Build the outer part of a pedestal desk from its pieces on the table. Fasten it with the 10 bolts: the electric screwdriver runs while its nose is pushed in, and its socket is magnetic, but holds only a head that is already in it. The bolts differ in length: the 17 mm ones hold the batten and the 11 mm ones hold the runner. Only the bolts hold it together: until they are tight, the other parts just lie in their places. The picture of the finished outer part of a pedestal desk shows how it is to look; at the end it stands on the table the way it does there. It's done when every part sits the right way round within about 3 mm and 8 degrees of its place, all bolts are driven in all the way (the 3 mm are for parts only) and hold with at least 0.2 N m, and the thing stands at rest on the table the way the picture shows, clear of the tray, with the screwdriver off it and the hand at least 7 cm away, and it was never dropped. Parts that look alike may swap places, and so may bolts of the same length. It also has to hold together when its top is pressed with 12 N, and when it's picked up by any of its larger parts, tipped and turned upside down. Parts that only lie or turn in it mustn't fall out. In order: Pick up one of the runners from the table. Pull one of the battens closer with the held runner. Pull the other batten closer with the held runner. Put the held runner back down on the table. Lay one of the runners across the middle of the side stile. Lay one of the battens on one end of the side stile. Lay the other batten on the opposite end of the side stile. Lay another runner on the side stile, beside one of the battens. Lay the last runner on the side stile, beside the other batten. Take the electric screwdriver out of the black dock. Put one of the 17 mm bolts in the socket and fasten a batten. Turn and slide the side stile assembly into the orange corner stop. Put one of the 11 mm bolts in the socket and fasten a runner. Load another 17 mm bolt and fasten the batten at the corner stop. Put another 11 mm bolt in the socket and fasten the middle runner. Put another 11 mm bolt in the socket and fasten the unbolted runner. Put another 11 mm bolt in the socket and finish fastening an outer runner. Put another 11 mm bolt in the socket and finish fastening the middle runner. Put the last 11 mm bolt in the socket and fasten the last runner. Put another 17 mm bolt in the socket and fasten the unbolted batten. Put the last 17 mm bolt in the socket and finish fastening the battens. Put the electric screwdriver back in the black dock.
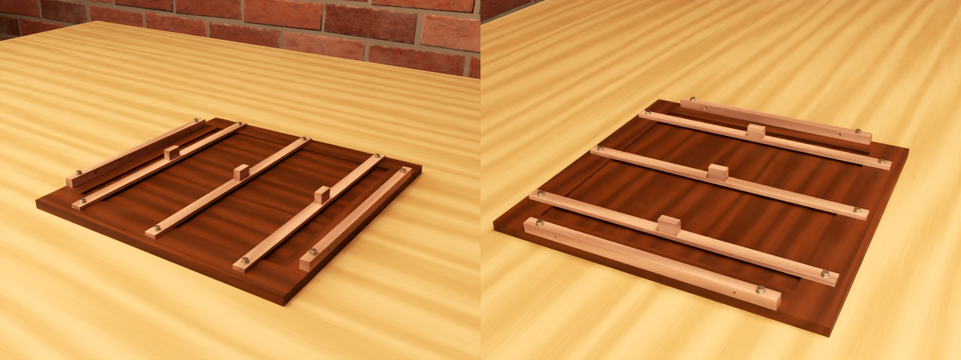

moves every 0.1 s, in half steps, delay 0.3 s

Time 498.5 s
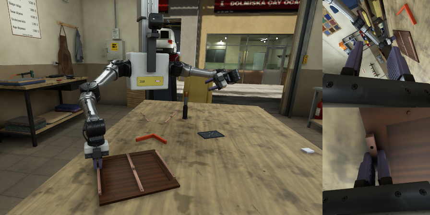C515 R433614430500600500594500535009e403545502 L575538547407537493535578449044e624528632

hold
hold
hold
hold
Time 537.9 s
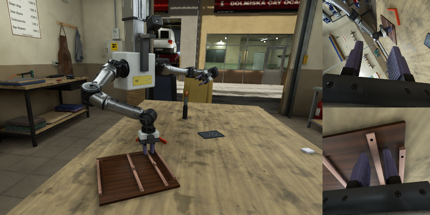C515 R486609460500600500594500535025e410542482 L573538611423537448556578472044e574528708

R494492516
hold
hold
hold
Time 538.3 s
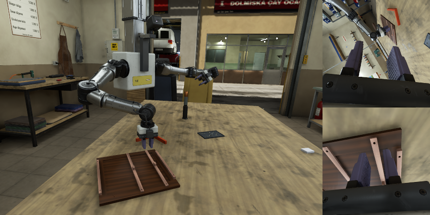C515 R484605464500600500594500535025e407541482 L573538611423537448556578472044e574528708

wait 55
R500496500500500500506
R500492500
R500486500500500500512
R500482500
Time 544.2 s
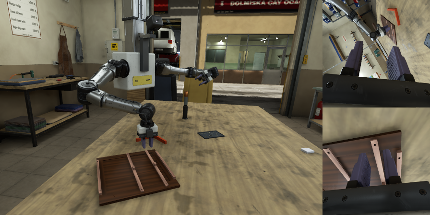C515 R484605465500600500594500535025e407540482 L573538611423537448556578472044e574528708

R500478500500500500506
R500478500
R500480500
R500482500
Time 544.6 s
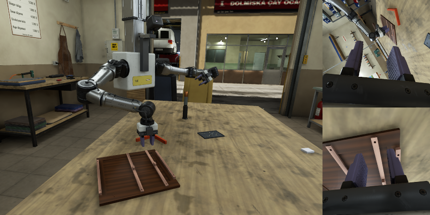C515 R484602465500600500594500535043e406539482 L573538611423537448556578472044e574528708

R500486500
hold
R500498500500500500504
hold
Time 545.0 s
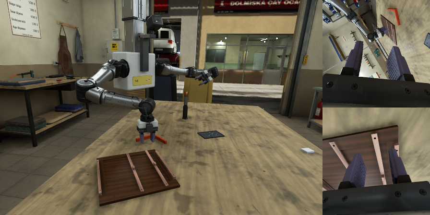C515 R484598465500600500594500535043e406538482 L573538611423537448556578472044e574528708

hold
hold
hold
R500500500501500499497
hold
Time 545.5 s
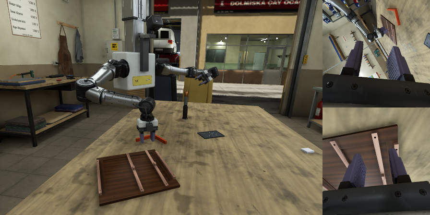C515 R484598465500600500594500535047e406538482 L573538611423537448556578472044e574528708

hold
hold
hold
hold
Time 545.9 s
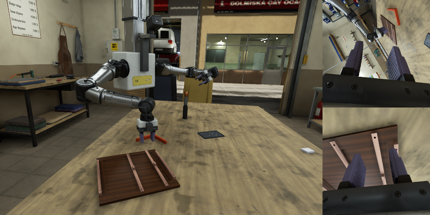C515 R484598465500600500594499535044e405538482 L573538611423537448556578472044e574528708

R500494500e503490500 L500494500
R500482500 L500482500
R501468499e503464500 L500466500e500468500
R501456499e503452500 L500454500e500454500
R501442499e503438500 L500442500e500438500
R500438500e501436501 L501440499e500436500
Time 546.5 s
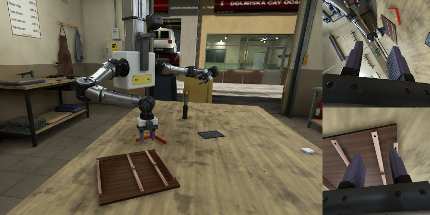C515 R484595465500600500594500535044e405534482 L573534611423537448556578472044e574525708

R499432501e501430501 L500432500e499432499
R499430501e502430504 L500430500e497430500
R500432500e503432505 L500432500e497430500
R500438500e503436508 L501438501e496436499
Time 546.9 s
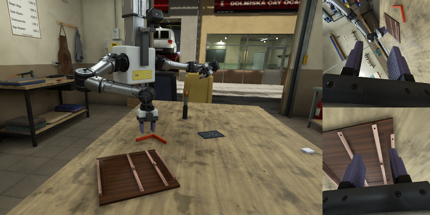C515 R484581465500600500594499535044e405521481 L573521611423537448556578472044e575511708

R499446499e503444508 L501446501e496444499
R499456499e505454510 L500458500e496456499
R500470500e505468510 L499470499
R500486500 Le496486499
